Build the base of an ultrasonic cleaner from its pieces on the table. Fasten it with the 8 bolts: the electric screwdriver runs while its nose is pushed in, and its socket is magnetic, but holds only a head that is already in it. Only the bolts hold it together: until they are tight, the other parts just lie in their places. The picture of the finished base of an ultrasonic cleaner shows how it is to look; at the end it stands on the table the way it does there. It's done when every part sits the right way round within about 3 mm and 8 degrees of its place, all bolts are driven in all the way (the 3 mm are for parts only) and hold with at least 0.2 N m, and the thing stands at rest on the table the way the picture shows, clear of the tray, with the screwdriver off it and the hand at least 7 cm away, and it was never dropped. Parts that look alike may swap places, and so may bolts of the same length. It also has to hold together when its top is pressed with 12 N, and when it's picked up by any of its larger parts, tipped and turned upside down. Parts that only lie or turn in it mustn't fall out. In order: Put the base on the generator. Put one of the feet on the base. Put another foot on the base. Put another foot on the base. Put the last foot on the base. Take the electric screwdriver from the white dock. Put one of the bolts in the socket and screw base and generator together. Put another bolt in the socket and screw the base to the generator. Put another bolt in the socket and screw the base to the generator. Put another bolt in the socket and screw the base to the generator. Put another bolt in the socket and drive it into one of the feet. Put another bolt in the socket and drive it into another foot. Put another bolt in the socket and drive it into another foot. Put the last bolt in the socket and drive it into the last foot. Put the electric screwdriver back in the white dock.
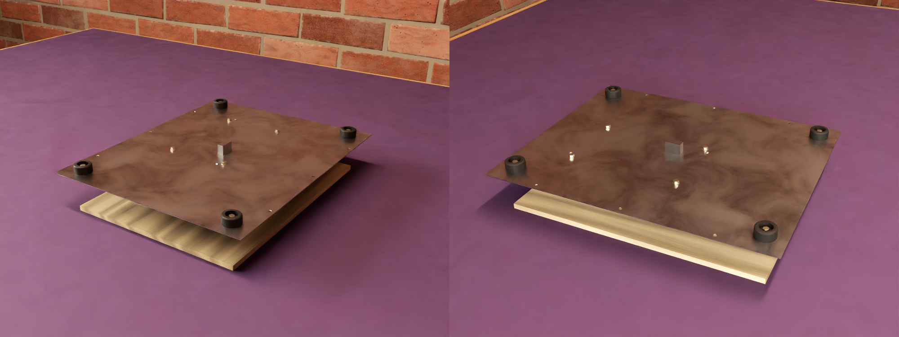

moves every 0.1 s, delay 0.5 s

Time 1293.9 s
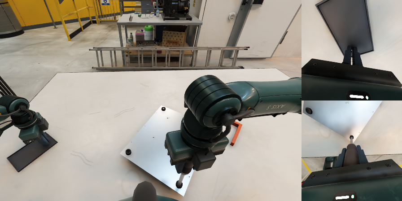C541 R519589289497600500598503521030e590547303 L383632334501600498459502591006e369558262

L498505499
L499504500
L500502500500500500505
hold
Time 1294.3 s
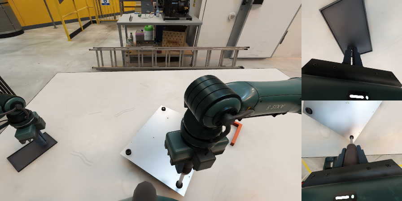C541 R519589289497600500598503521030e590547303 L381630333501600498459502591006e367557259

hold
hold
R500504500
hold
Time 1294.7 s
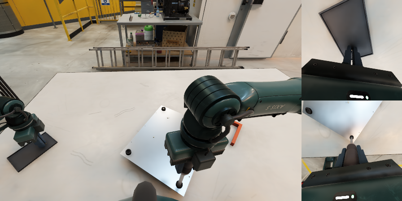C541 R519589289497600500598503521030e590547303 L381632332501600498459502591007e367557259

hold
L500496500
L500492500500500500503
L503487502
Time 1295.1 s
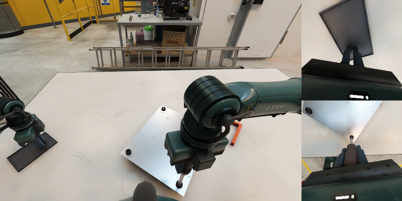C541 R519590289497600500598503521030e590547303 L381632332501600498459502591011e367557259

L506483503500500500496
L508484504
R500504500 L507488504
L504494503
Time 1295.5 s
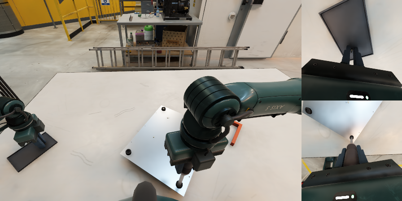C541 R519590289497600500598503521030e590547303 L381630332501600498459502591011e367557259

L501498501
hold
L500500500
hold
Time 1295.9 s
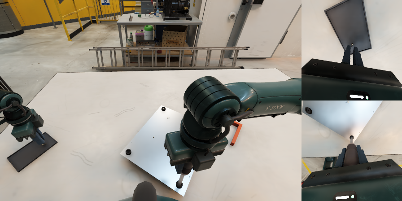C541 R518590289497600500598503522030e590547303 L383624333501600498459502591009e367555260

hold
hold
hold
hold
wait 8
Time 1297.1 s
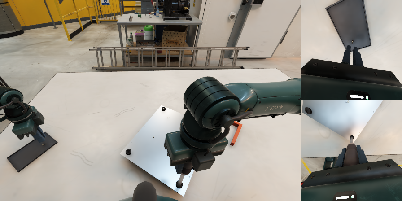C541 R519590289497600500598503521030e590547303 L384623334501600498459502591009e367555260

hold
hold
hold
hold
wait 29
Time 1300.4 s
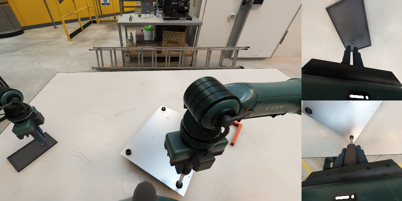C541 R519590289497600500598503521030e590547303 L384623334501600498459502591009e367555260

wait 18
L500502500500499500500
L500505500500498500500
L500510500500496500500
L500515501500495500500
L500517501500495500500
L500515501500496500500
L500511500
L500506500
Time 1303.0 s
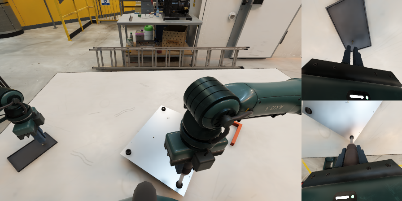C541 R518590289497600500598503521030e590547303 L384624334501600498457502590009e367556260

L501504500
hold
L500502500500500500491
hold
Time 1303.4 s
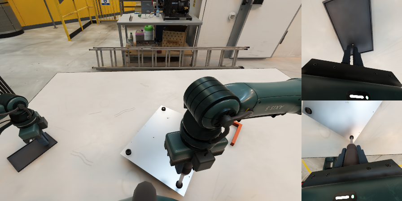C541 R519590289497600500598503521030e590547303 L384631334501600498451502587009e368558261

hold
hold
hold
hold
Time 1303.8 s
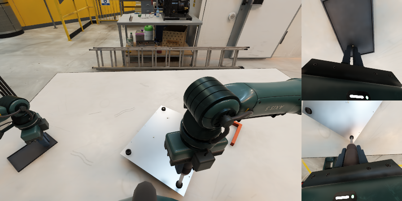C541 R518590289497600500598503521030e590547303 L383632334501600498451502587009e368558261

hold
hold
hold
L500502500
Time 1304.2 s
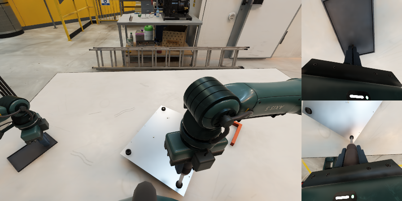C541 R518590289497600500598503521030e590547303 L384632334501600498451502587002e368558261

L500500500
L500496500
L500490500
L500483501
L500481501
L500485500
L500491500
L500496500
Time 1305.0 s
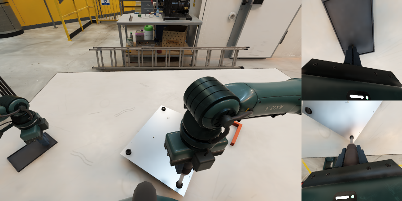C541 R519590289497600500598503521030e590547303 L384630334501600498451502587002e368558261

hold
L500500500
hold
hold
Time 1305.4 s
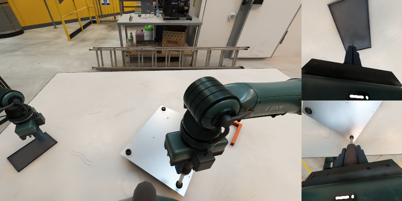C541 R518590289497600500598503521030e590547303 L384623334501600498451502587002e367556260

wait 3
R500502500 L502499498500505500500
R501500501 L505497496500512500500
R500497500 L508495493500520500500
R500495500 L510494491500527500500
R500490500 L511494490500530500500
R499484501 L511494489500530500500
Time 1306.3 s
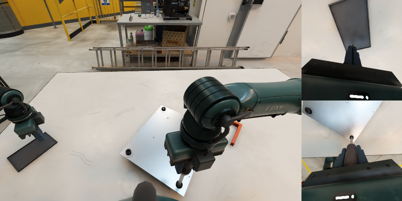C541 R519590289497600500598503521030e590547303 L384623334501600498452502588002e367556260

R492483502500500502500 L511495489500530500500
R481484504500500504500 L511496489499530500500
R467487508499500508500 L511497489499530500500
R455491511499500512500 L512498490500530500500
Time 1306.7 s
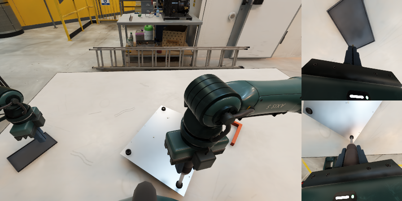C541 R519588289497600500598503521030e590546303 L388621331501600498483502599002e366554257

R449494512500500514500 L512499490500530500500
R447495512500501514500 L511499489500530499500e498494496
R447494512500501514500 L510498489500530499500
R448494512500500515500 L511497490500530500500
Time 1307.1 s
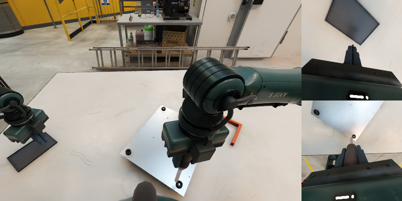C541 R513581290493600500597507521030e585543306 L394619326499600498528502596002e365553255

R451497512500500514500 L511498490500530500500
R457500510499500511500 L511498490500531500500
R471504506500500507500 L511498490501531500500
R486507502 L511498490502530500500
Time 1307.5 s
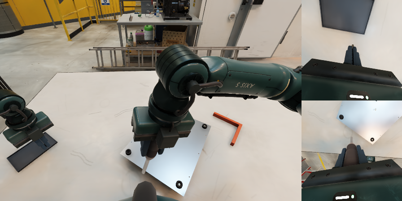C541 R491579295474596499594526520030e573546310 L400618321499600499567502574002e364551253

R496505500 L512498490503529500500
L512498491505529499500
R500500500 L511498492508528498500
L511498492510527497500
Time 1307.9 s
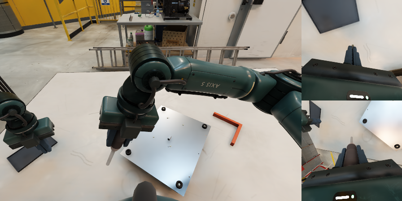C541 R472579300458591497588542520030e563550312 L406617316498600500593502536002e364551251

L512498493513526496500
L513497494515525494500
L513497494515525492500
L513497493514525491500
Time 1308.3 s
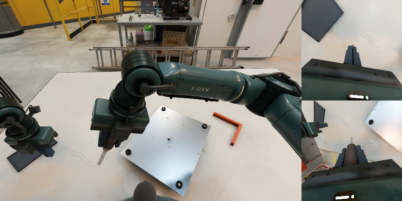C541 R470580300456590498588543520030e563551312 L411616311500600507600501493002e362549247

L514496492513525490500
L514496492512525489500
L514496492511525488500
L515497492510524487500
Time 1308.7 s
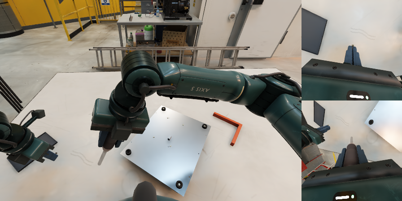C541 R470581300456590498588543520030e563551312 L417615307512596525589500455002e361545236

L518497493509522488500
L522497494508521489500
L526499494506519489500
L529500495505517490500
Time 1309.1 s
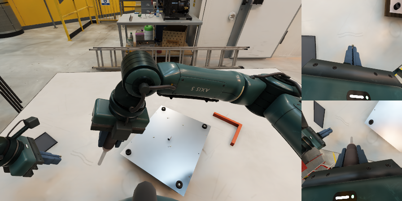C541 R470581300456590498588543520030e563551312 L422613303538587533567499425002e361540227

L532501497503515491500
L534502498502513492500
L535502499502512492500
L534502500502512493500
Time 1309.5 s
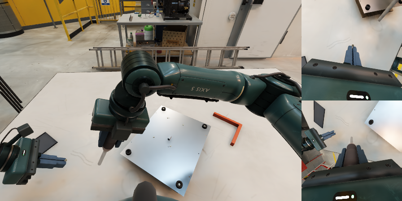C541 R470581300456590498588543520030e563551312 L430612299562574527539500408002e361541229

L527501500501509494500e504512523
L518501499501506496500
L508500500501503498500
hold
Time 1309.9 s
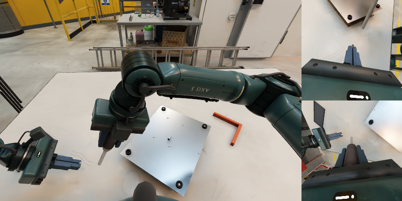C541 R470581300456590498588543520030e563551312 L443612298575564515519501402002e361548239

L500500500
hold
hold
hold
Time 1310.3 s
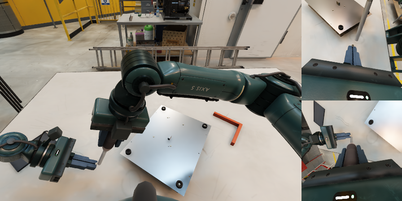C541 R470580300456590498588543520030e563551312 L453612298581558507507502400002e363552246

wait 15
R499500501
R498502501
R498503502
R498503502
R498503501
R498503500
R498503500
